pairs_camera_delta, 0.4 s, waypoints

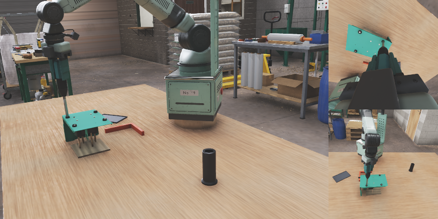R -380 -123 1140, 4 92 38, -90 -14 42, 34. Camera 479, -5 -96 -29

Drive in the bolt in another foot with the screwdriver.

position x=-1 y=-2 z=+3 rotation rx=-1.8 ry=+0.2 rz=-0.3 grip=-10
